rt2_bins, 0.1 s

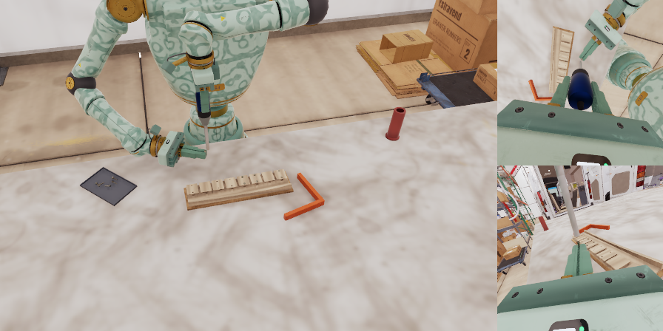R 395 -86 846, 42 91 -5, 91 -42 -1, 2. L 405 -69 1036, 0 0 -100, -100 -1 0, 37. Base. Camera 1365 -165 1711, -71 16 -69, 22 98 0

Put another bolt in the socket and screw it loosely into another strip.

0 128 129 129 128 128 128 255 128 128 128 128 128 128 192 128 128 128
